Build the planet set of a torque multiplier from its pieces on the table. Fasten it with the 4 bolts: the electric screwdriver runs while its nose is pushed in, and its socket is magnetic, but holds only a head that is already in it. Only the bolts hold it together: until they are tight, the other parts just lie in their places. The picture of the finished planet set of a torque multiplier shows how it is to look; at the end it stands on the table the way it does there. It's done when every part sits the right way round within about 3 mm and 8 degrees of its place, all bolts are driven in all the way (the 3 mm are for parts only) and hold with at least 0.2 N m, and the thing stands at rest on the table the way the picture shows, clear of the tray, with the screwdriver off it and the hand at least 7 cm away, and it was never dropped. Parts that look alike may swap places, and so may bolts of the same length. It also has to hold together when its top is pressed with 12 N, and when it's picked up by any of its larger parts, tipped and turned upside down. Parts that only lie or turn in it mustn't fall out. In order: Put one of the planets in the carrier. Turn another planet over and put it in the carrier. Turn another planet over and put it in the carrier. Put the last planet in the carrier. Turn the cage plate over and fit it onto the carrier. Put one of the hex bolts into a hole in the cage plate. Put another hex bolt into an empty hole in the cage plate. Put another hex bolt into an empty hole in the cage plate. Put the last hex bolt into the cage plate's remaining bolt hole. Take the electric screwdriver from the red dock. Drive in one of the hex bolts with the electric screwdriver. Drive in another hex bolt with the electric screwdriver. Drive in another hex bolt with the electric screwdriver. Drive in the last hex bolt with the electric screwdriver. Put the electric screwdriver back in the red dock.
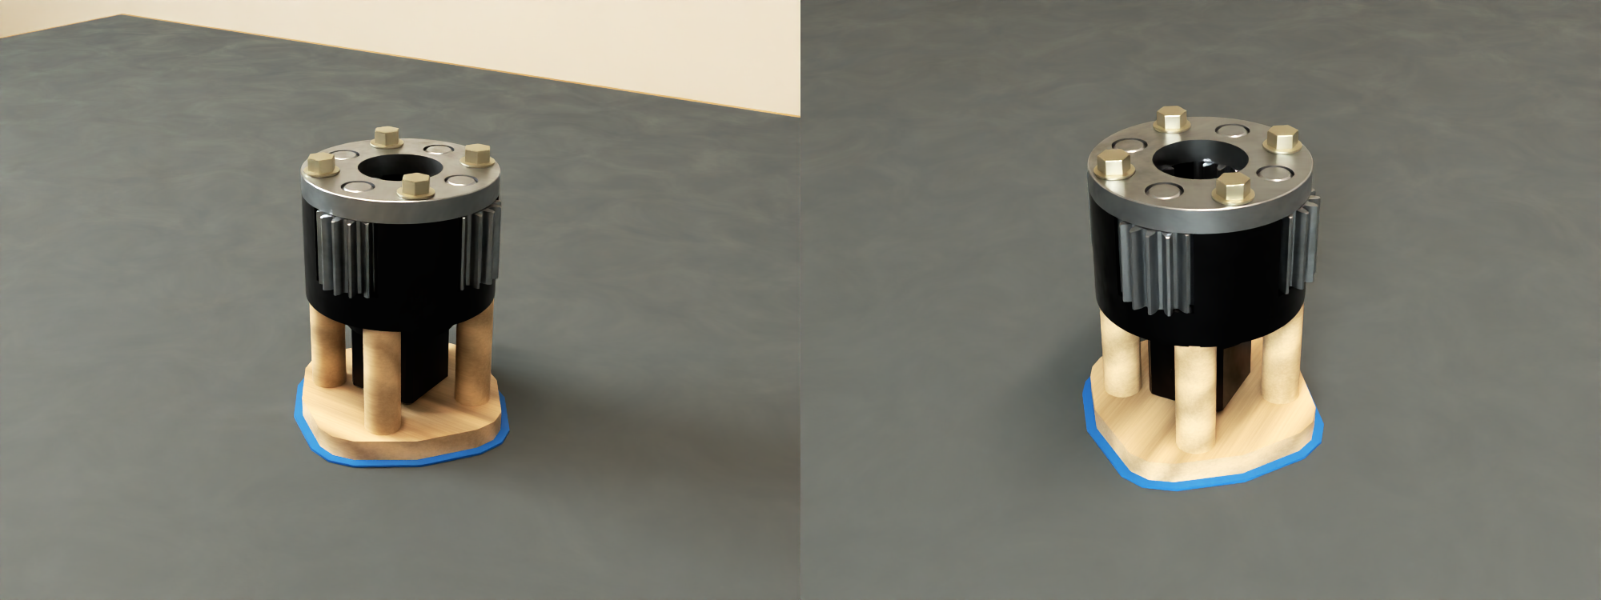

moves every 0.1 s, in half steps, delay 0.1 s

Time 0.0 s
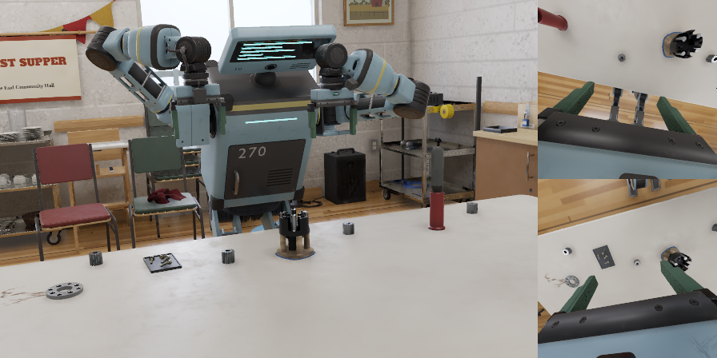C511 R451539616501600500595499532110e385478656 L540546645500600499405500468110e602526676

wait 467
B500499500
B500494500
B500486500
B500478499
B500473499
B500472499
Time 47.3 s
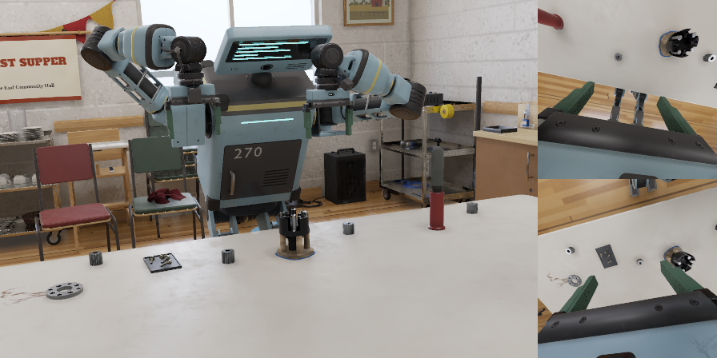C511 R444539614500600500595500532110e377478654 L533546643500600499405500468110e594526673

B500475500
B500480500
B500488500
hold
hold
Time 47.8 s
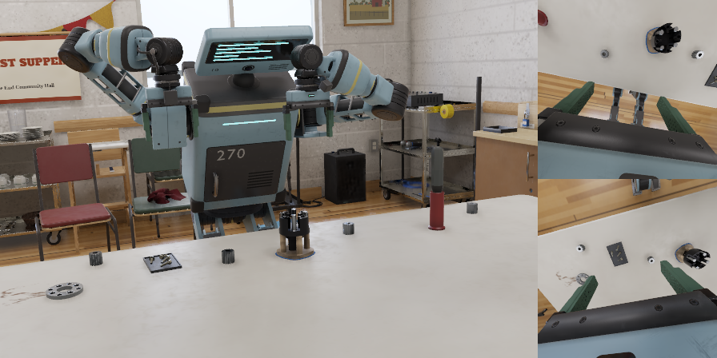C511 R433539610501600500595499532110e368478651 L522546639500600499405500468110e585526670

hold
hold
hold
hold
hold
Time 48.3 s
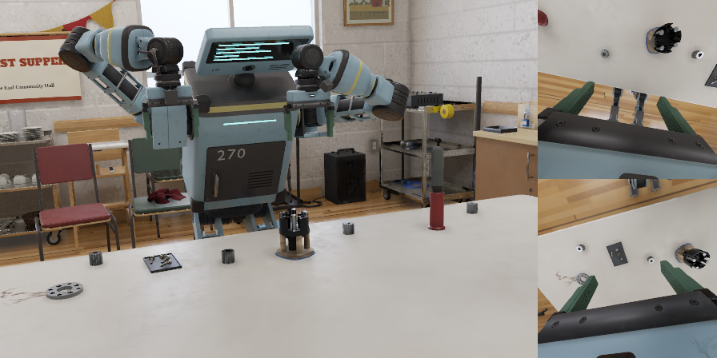C511 R434539611501600500595499532110e369478651 L523546639500600499405500468110e585526670

hold
hold
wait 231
L500502500500500500493
L508514501500498500500e511500510
L518534502500494500484e526498523
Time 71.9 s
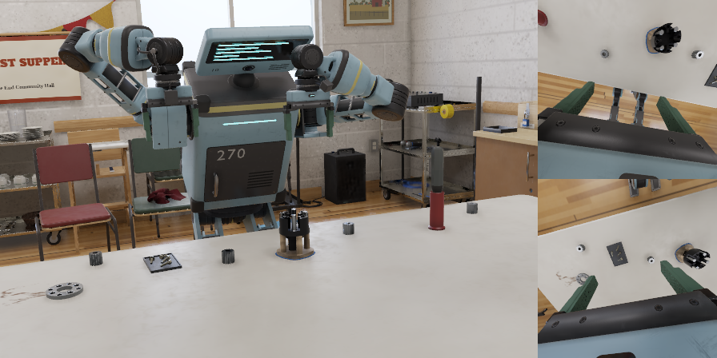C511 R434539611501600500595499532110e368478651 L523547639500600499405500468103e586526671

L530558504500490500500e540494539
Re500506500 L541578503500488500481e547494549
L546586503500488500500e545512547
L547590503500486500485
L550592502500486500500
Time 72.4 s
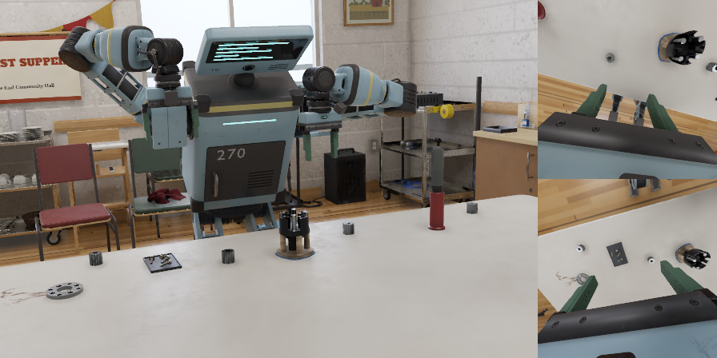C511 R434539611501600500595499532110e368479651 L533566640501600500409500459063e597529683

L552596503500486500500
L551596505499486502500
L547594505500486500500e526540542
L534586505500488500500
L523576501500492500500
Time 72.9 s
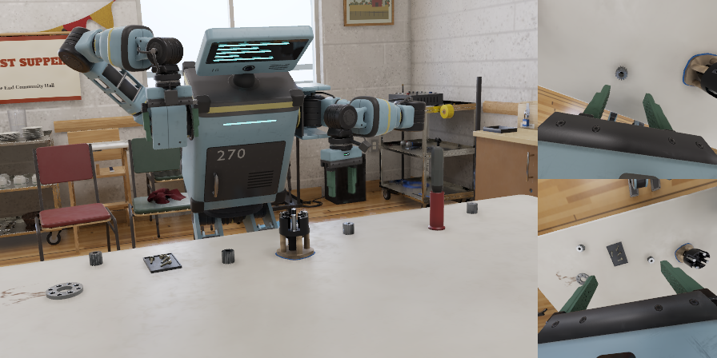C511 R434538611501600500595499532110e368478651 L547592641500600500415500447058e604542693

L512562502
L504544501
L500526500
hold
hold
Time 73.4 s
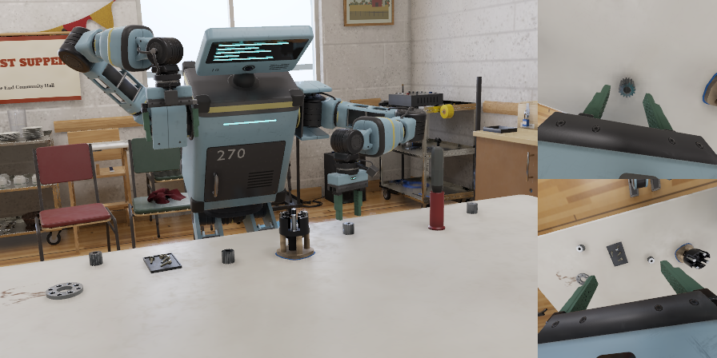C511 R434539611501600500595499532110e368478651 L549605641500600500417500445058e605547695

hold
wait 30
L499504502
L499512502
L501520504
L501524503
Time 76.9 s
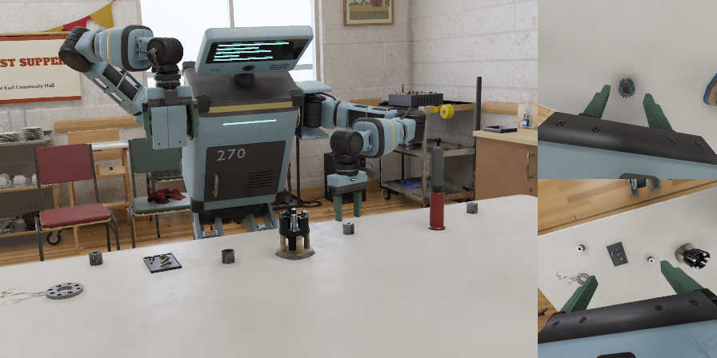C511 R434539611501600500595499532110e368478651 L549607642500600500417500445058e605548695

L500524500
L501522498
L501518498498500499500
hold
hold
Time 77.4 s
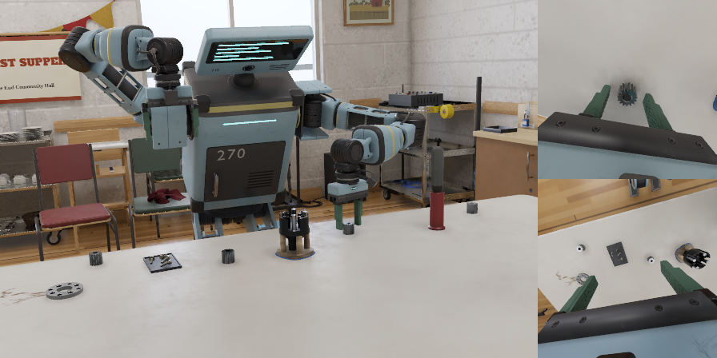C511 R434539611501600500595499532110e368478651 L549612642500600500417500445058e604550695

L500500500500500500460
L500500500500500500460
L500500500500500500460
L500500500500500500460
hold
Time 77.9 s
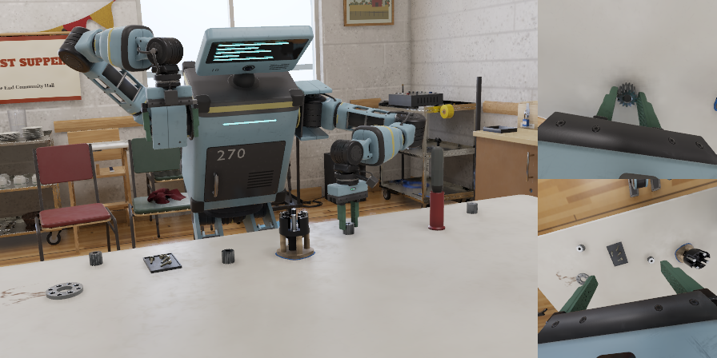C511 R434539611501600500595499532110e368478651 L549612642500600499417500445032e604550695

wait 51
R501502496498500499500
R506504489497500497500
R510508482495502496500
R515512475492502493500
R517516468489502490500
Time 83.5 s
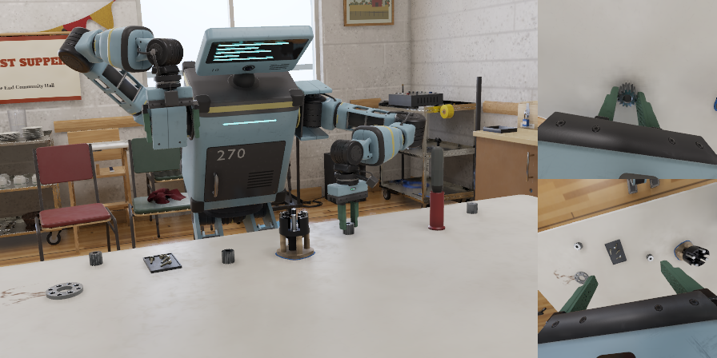C511 R436540608503600497595498531110e369479650 L549612642500600499417500445031e604550695

R522518459485504489500
R527520452482504485500
R531522447480502483500
R534522444479502480500
R537522441477500480500
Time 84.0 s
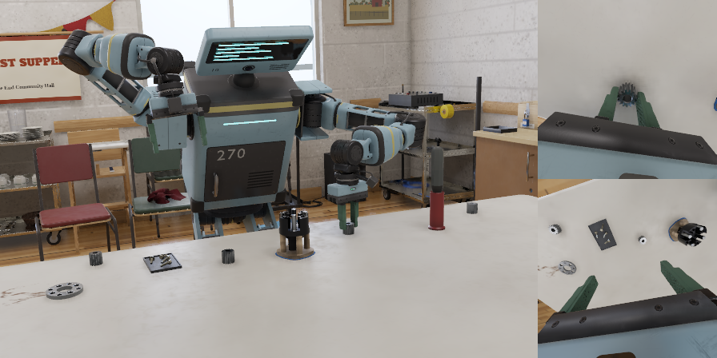C511 R443545595516597482595490529110e370482646 L549612642500600499417500445031e604550695

R541520440476498477500
R544518439475498475500
R547516442475496473500
R549514447476492471500
R552512452475490468500
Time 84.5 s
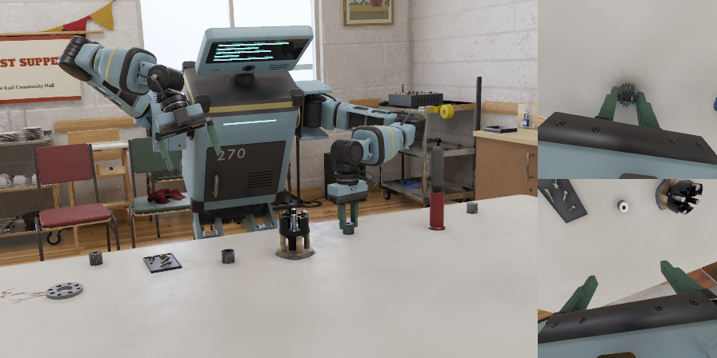C511 R455551579537585462590476536110e371487639 L549612642500600499417500445031e604550695

R554508459477488467500e505520479
R554506470477484467500
R555504481480482466500
R551504492484480467500e504524480
R550502502484476465500e506522481
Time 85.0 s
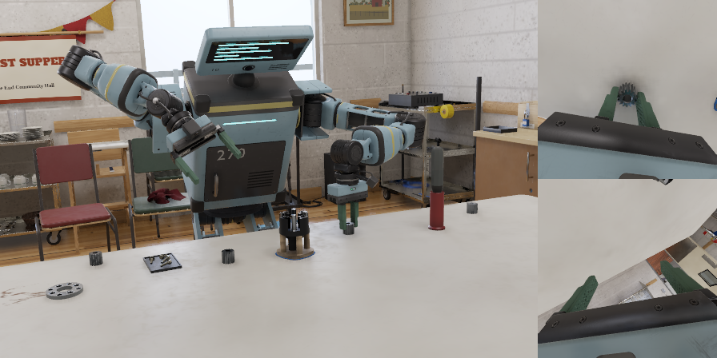C511 R470553570566560455574459553110e373493633 L549612642500600499417500445031e604550695

R546502513488474466500
R540502524492472468500e502526482
R535502535494470468500
R528504543498470470500
R521506549501468473500e503524484
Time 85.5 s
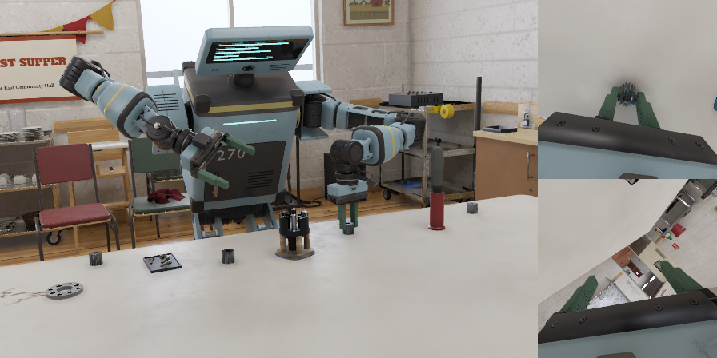C511 R481553577590532471542447573110e374500628 L549612642500600499417500445031e604550695

R516506554504468476500
R508508558505468479500e504522487
R501510559506468481500
R495510558508468484500e503520491
R494510555509470486500
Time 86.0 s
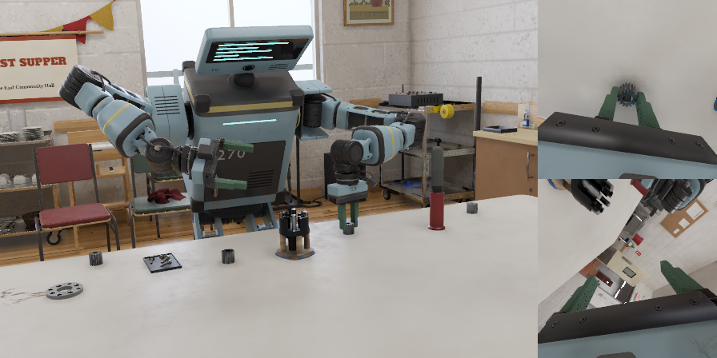C511 R483555590599514498510438578110e375504626 L549612642500600499417500445031e604550695

R489510551508472488500
R488508547507474492500
R487508540506478494500e500514494
R489506534506482494500
R489506526506486496500
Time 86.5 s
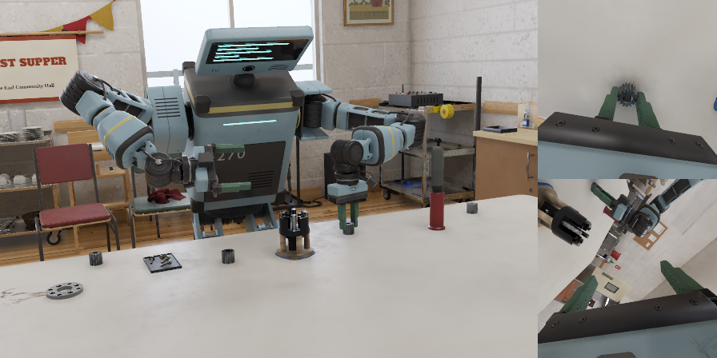C511 R480558605597502525483433572110e376509623 L549612642500600499417500445031e604550695

R492506518505490497500
R496504511
hold
hold
R500498500
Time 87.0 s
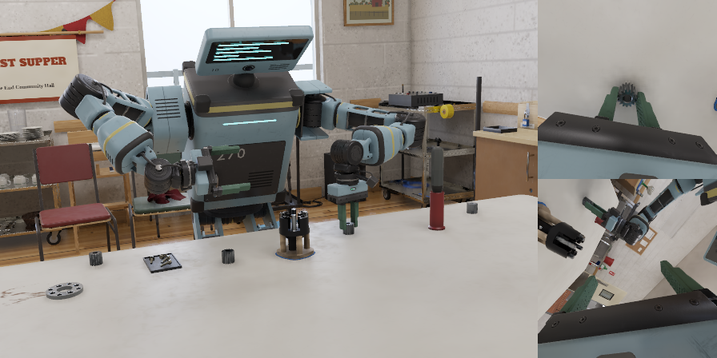C511 R479559609595500531477431569110e376510623 L549612642500600499417500445031e604550695

hold
hold
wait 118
R498500499498498499500
R494500500496498501500
R489498501492498499500
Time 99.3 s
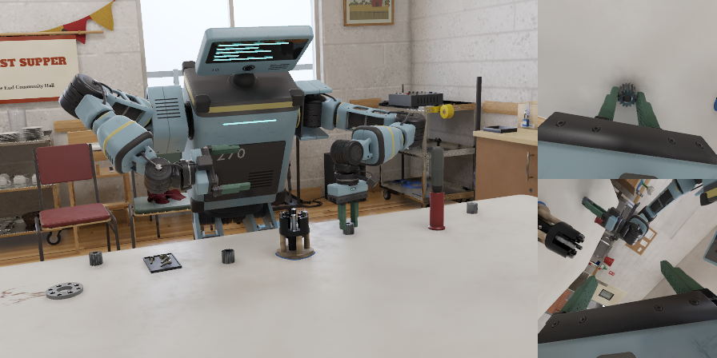C511 R479559609595500532477432570110e376510623 L549612642500600499417500445031e604550695

R483496501487498500500
R478494501483496501500
R474494502480496502500
R468494500478496501500e484480516
R464492501475494500500
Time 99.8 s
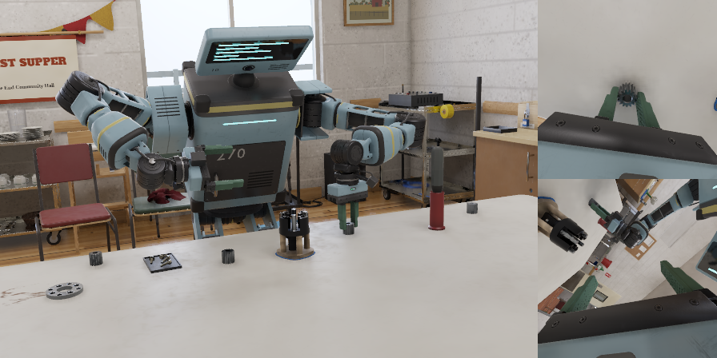C511 R474558609594505534475441577110e373508626 L549612642500600499417500445031e604550695

R460492501470492501500
R453496503468492502500e478480528
R450494504465490503500 Le503498499
R446494505463490502500
R442494504463488502500
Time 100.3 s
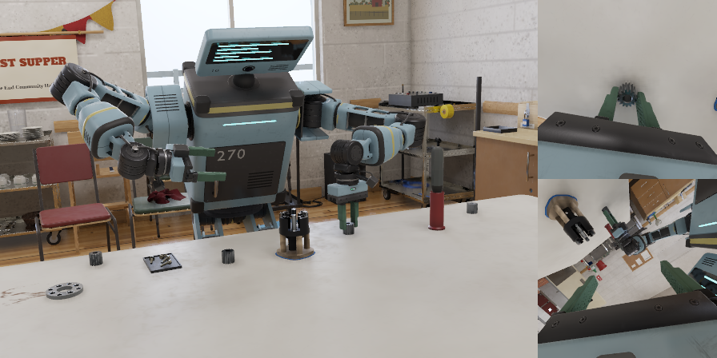C511 R460555610591518538469468590110e364501635 L549612642500600499417500445031e604549695

R437500506463486504500e471482537
R434502507461486504500
R431504511459484503500
R428506512458484505500e466490544
R428508512460482506500
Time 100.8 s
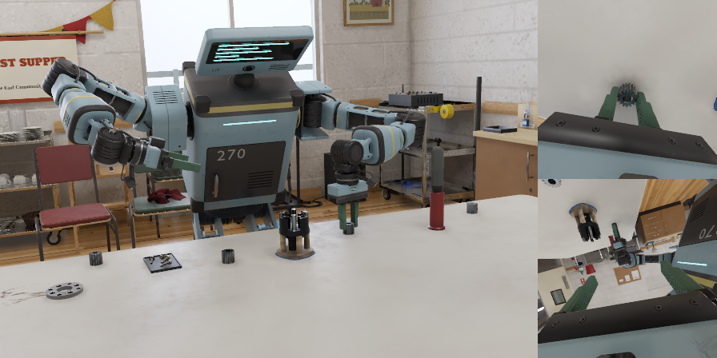C511 R442556612585535539458502591110e355498646 L549612642500600499417500445031e604549695

R428512514460480506500
R426518513460480506500
R428520514462478506500
R430522514464476507500e468518540
R432526513463474509500e466526539
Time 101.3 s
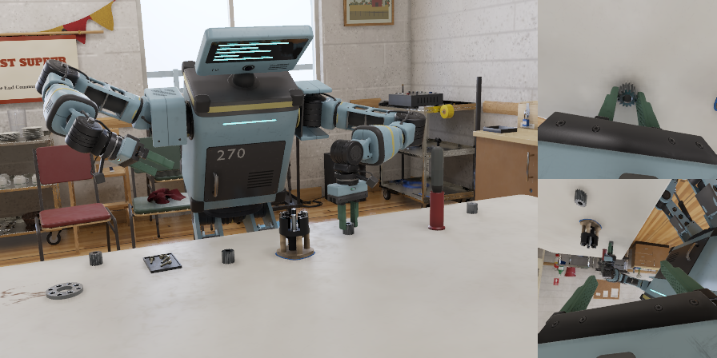C511 R422560615576554537441532574110e345500658 L549612642500600499417500445031e604549695

R435530512463474509500e471526537
R437534511466474507500e474528533
R440536509468472508500e476532528
R445536507469470511500e477534524
R449536502471470511500e481536519
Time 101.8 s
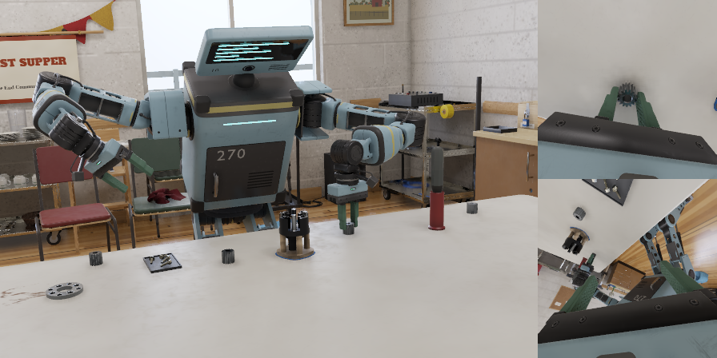C511 R405569618562571533423547543110e338509667 L549612642500600499417500445031e604549695

R452538499471470511500e482538515
R457538496473470510500e485538512
R462536494473468512500e487538506
R465534490475468513500e491538503
R469530485477470513500e494534500
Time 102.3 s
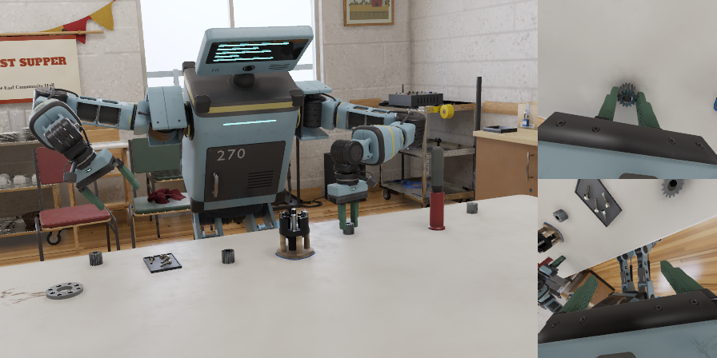C511 R392579617545585528411545505110e334519670 L549612642500600499417500445031e604549695

R473530485478470514500e495536496
R477524480478472514500e497532495
R478522478480472514500
R480518477481472513500e499526489
R484512473481474513500
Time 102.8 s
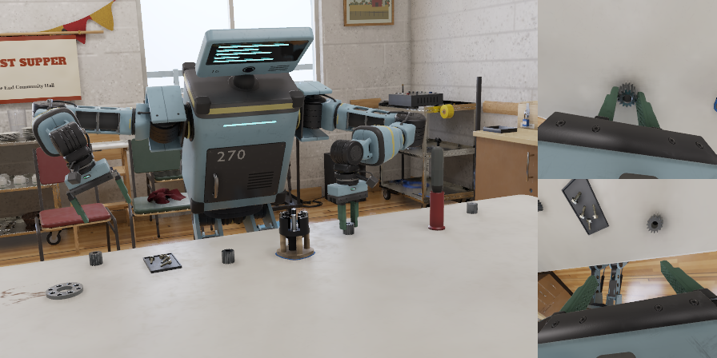C511 R386586613528594521409533475110e333526669 L549612642500600499417500445031e605550695

R486510472483476513500e503520486
R487512477487478515500
R489504475485480514500
R491502476485482512500
R492502478490484511500
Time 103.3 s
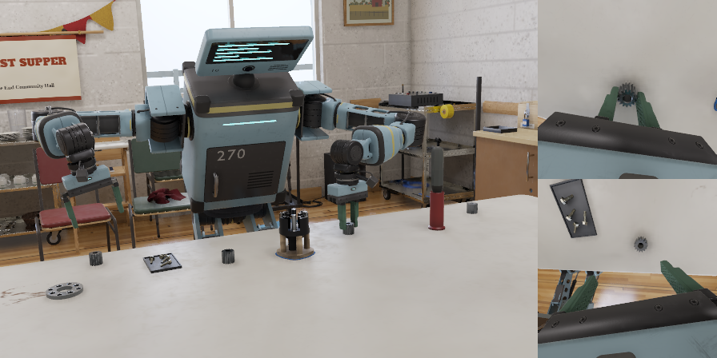C511 R382589605511599509415514449110e334531665 L549612642500600499417500445031e604549695

R494500479490486509500
R496498482490488509500
R496498486493492508500
R496498488494492506500
R497498491
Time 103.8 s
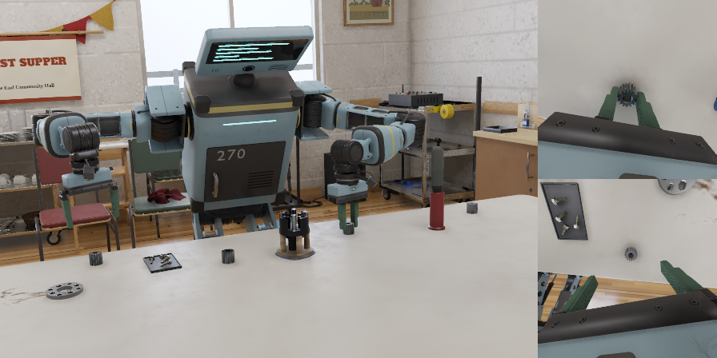C511 R381589600502600502421503439110e335533662 L549612642500600499417500445031e604549695

R499498496497498501500
R501500498499498502500
hold
hold
hold
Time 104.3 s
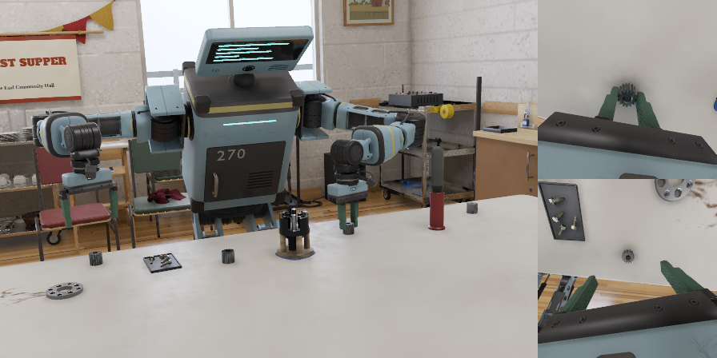C511 R380588599500600500422500437110e335534662 L549612642500600499417500445031e604549695

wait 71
R500506500500500500483
R500520500
R498536499500500500460
R498548499500500500468
R500556500500500500477
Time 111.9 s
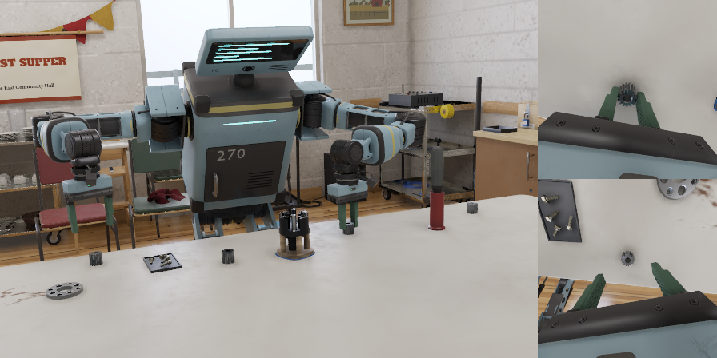C511 R380594599500600500422500437074e335534662 L549612642500600499417500445031e604549695

R499558502
R499552502
R500540500
R500530500
R500524500
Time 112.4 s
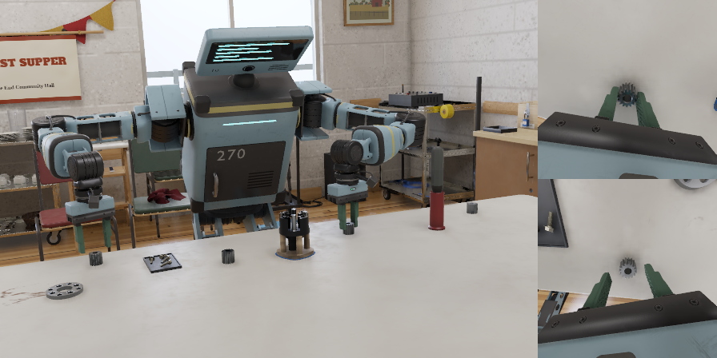C511 R380608599500600500422501437058e336537660 L549612642500600499417500445031e604549695

R500518500
hold
R499502502
R499500502500500500460
R500500500500500500460
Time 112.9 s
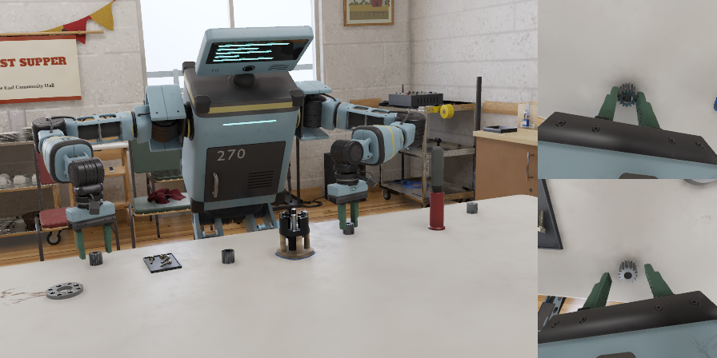C511 R380611599500600500422500437053e336537660 L549612642500600499417500445031e604549695

R500500500500500500460
R500500500500500500461
hold
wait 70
R500494500
R500476500
